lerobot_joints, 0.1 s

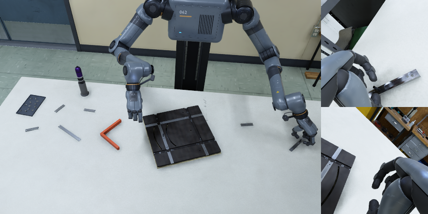R joints 14 42 -21 117 29 -76 29, 570 -229 144, 1 0 -100, 99 16 1, 9, tips 17 28 107, 26 65 109, 6 44 75, -13 40 67. L joints -1 40 -2 88 7 -68 63, 510 556 14, -1 0 -100, -56 -83 0, 12, tips 17 -27 108, 26 -66 109, 6 -44 74, -13 -40 66. Torso joints 655. Base. Camera 1376 -25 1087, -68 -9 -73, -12 99 0
{"right_j1.pos": 13.9, "right_j2.pos": 41.8, "right_j3.pos": -20.8, "right_j4.pos": 117.3, "right_j5.pos": 28.7, "right_j6.pos": -75.7, "right_j7.pos": 29.4, "right_grip.pos": 10, "right_thumb_x.pos": 17.4, "right_thumb_y.pos": 28.5, "right_thumb_z.pos": 107.4, "right_index_x.pos": 25.6, "right_index_y.pos": 65.0, "right_index_z.pos": 108.9, "right_middle_x.pos": 5.6, "right_middle_y.pos": 43.6, "right_middle_z.pos": 75.1, "right_ring_x.pos": -13.1, "right_ring_y.pos": 40.2, "right_ring_z.pos": 66.8, "left_j1.pos": -0.5, "left_j2.pos": 40.1, "left_j3.pos": -1.9, "left_j4.pos": 88.3, "left_j5.pos": 7.4, "left_j6.pos": -68.1, "left_j7.pos": 63.4, "left_grip.pos": 13, "left_thumb_x.pos": 17.5, "left_thumb_y.pos": -26.5, "left_thumb_z.pos": 107.8, "left_index_x.pos": 25.7, "left_index_y.pos": -66.0, "left_index_z.pos": 109.3, "left_middle_x.pos": 5.6, "left_middle_y.pos": -44.0, "left_middle_z.pos": 74.4, "left_ring_x.pos": -13.1, "left_ring_y.pos": -40.3, "left_ring_z.pos": 66.5, "t1.pos": 655.4, "forward.pos": 0.0, "left.pos": 0.0, "turn_left.pos": 0.0}

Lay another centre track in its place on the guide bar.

{"right_j1.pos": 13.9, "right_j2.pos": 41.8, "right_j3.pos": -20.8, "right_j4.pos": 117.3, "right_j5.pos": 28.7, "right_j6.pos": -75.7, "right_j7.pos": 29.4, "right_grip.pos": 10, "right_thumb_x.pos": 17.3, "right_thumb_y.pos": 28.9, "right_thumb_z.pos": 106.6, "right_index_x.pos": 25.5, "right_index_y.pos": 65.2, "right_index_z.pos": 108.9, "right_middle_x.pos": 5.6, "right_middle_y.pos": 43.6, "right_middle_z.pos": 75.2, "right_ring_x.pos": -13.1, "right_ring_y.pos": 40.1, "right_ring_z.pos": 67.3, "left_j1.pos": -0.5, "left_j2.pos": 39.8, "left_j3.pos": -2.2, "left_j4.pos": 87.5, "left_j5.pos": 7.0, "left_j6.pos": -67.3, "left_j7.pos": 63.7, "left_grip.pos": 12, "left_thumb_x.pos": 17.6, "left_thumb_y.pos": -26.3, "left_thumb_z.pos": 107.9, "left_index_x.pos": 25.6, "left_index_y.pos": -66.1, "left_index_z.pos": 109.2, "left_middle_x.pos": 5.6, "left_middle_y.pos": -44.2, "left_middle_z.pos": 73.9, "left_ring_x.pos": -13.2, "left_ring_y.pos": -40.4, "left_ring_z.pos": 66.1, "t1.pos": 655.4, "forward.pos": 0.0, "left.pos": 0.0, "turn_left.pos": 0.0}
